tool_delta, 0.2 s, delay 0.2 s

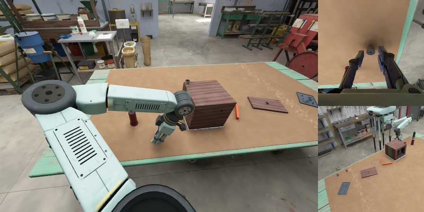R -9 512 329, -37 93 4, -11 0 -99, 38. Base. Head -6 43. Camera 555, 0 68 73, 100 0 0

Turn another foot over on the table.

R504499510
